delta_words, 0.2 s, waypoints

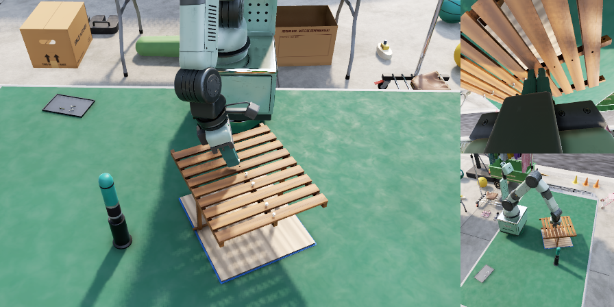R 3 714 746, 31 95 3, -11 0 99, 6. Camera 910, 0 68 73, 100 0 0

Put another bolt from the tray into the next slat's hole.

R right 1 down 1 close 6
